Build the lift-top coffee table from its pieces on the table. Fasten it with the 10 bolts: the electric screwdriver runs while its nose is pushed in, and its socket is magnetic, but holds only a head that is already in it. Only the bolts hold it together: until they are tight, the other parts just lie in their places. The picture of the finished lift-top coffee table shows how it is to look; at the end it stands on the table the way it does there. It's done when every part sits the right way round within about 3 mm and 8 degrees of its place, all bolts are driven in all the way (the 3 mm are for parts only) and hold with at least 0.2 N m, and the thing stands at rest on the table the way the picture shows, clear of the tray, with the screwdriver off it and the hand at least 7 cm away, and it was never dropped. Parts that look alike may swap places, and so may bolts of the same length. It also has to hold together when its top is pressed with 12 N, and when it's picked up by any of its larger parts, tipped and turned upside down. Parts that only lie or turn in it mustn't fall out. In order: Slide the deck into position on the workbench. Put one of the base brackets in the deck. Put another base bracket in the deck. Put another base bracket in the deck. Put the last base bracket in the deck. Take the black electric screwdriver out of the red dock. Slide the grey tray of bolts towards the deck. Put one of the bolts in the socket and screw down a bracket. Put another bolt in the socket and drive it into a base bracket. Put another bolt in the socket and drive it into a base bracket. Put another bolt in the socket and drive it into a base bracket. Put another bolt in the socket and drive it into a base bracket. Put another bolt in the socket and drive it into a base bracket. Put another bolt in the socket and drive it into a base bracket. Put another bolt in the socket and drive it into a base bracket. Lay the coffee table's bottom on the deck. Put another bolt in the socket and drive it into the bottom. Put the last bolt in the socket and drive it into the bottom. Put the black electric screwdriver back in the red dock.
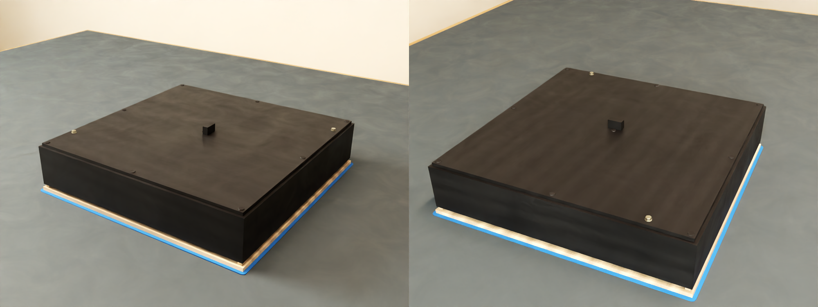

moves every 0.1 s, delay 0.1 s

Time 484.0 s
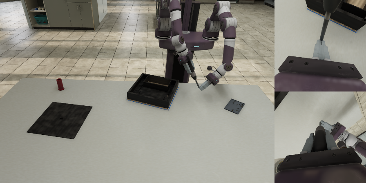C534 R591663554547587486567475570035e557561608 L610697549431571487498517599002e649594588

R500499501491483502500
R500499502491483502500
R500498502491484502500
R500498502491484502500
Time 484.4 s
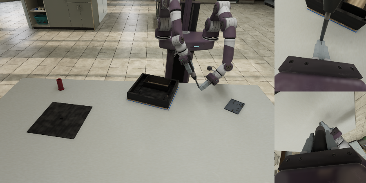C534 R591663554547587486548488587035e557562609 L610697549431571487498517599001e649594588

R500499501491483502500
R500499501491483502500
R500499501491483502500
R500499502491483502500
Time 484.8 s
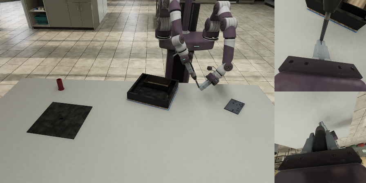C534 R591663554547587486527501596035e557563610 L610697549431571487498517599001e649594588

R500498502493487502500
hold
hold
hold
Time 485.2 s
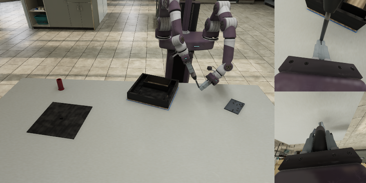C534 R591663554547587485512510599035e557564611 L610697549431571487499517599002e649594588

hold
Re500505502
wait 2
R500498501
hold
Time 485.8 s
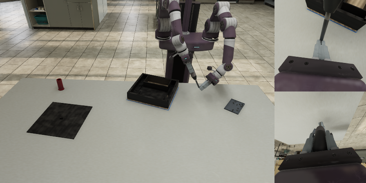C534 R591663554547587485513510599035e557565612 L610697549431571487498517599002e649594588

hold
hold
hold
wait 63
L499499501500500500515
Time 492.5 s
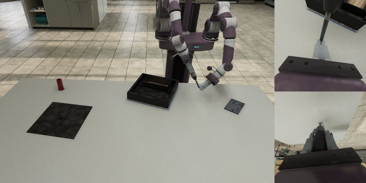C534 R591663554547587486513509599035e557565611 L610697549431571487498517599002e649594588

L499499501500500500508
hold
hold
L502499501
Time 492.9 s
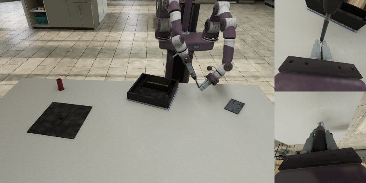C534 R591663554547587486512509599035e557565611 L610697549431571487499517599010e649594588

L505498501
R499496501 L510498500502498499500
R498494501 L518499497505495497500
R492492501501503500500 L528503491510489494500
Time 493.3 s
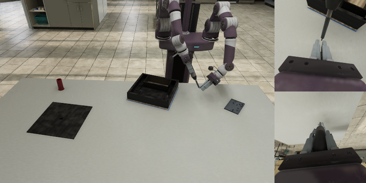C534 R591663554547587486512509599035e557565611 L613697548432572487497515599010e650594588

R483491500503508501500 L538510484516483489500
R472492499506515502500 L544514479521477486503
R461495498509523503500 L549516477523472483503
R453498498511528504500 L553514478523469481496
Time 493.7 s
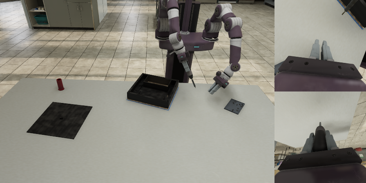C534 R583660554543589484527504596035e554562613 L629701541447584490471493596013e655593583

R450499499511530504500 L557511479521467479500
R448499500511532504500 L558508480519467478500
R448499502511533504500 L557504481517467478500
R448499504511533504500 L555501483514468478500
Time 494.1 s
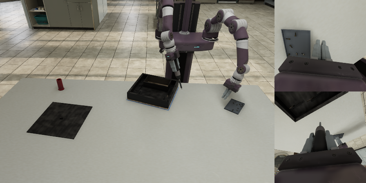C534 R559660553529594483570491571035e547558613 L655706531478597501425482563006e660595573

R448499506511533504500 L552499486511471478500
R448498508510533504500 L543501489508476481500
R449497509509532504500 L529506492505483487500
R450496510509532504500 L517509496502490492500
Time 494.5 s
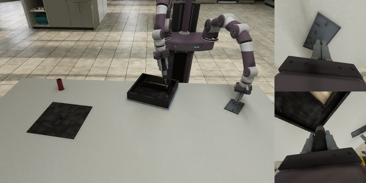C534 R541660555518597485593488536035e543556612 L671707526498600509406495534006e662599571

R451496511509533505500 L507509499
R452495512509532505500 L501506500
R452496513508532505500
R455496514507530505500
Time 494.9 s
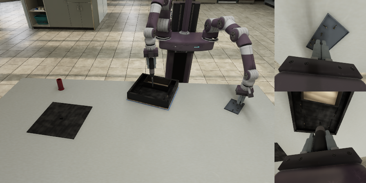C534 R521659560507599493599492489035e536555612 L674710525503599510404500529006e662605570

R460499513506527505500
R469505510505521504500
R481514507503513502500
R491520504501507501500
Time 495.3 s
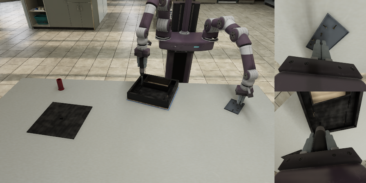C534 R506660564500600500590499456035e531556611 L674710525503599510404500529006e662605569

R497523503
R500520502
R501513501
R501506501
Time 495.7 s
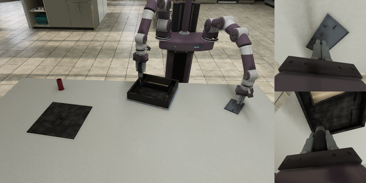C534 R504670565500600500588500453035e528561607 L674710525503599510404500529006e662605569

R500501501
hold
hold
hold
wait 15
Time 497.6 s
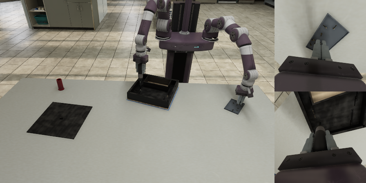C534 R504671565500600500588500453035e527563606 L674710525503599510404500529006e662605569

hold
hold
hold
hold
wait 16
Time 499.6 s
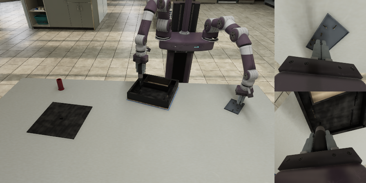C534 R504671565500600500588500453035e527563606 L674710525503599510404500529006e662605569

hold
hold
hold
hold
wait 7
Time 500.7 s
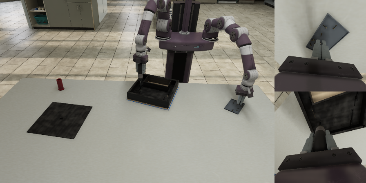C534 R504671565500600500588500453035e527563606 L674710525503599510404500529006e662605569

hold
hold
hold
hold
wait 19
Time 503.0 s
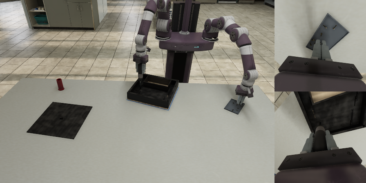C534 R504671565500600500588500453035e527563606 L674710525503599510404500529006e662605569

hold
R501499501
R501502502
R501506502
R501510502 L500503501
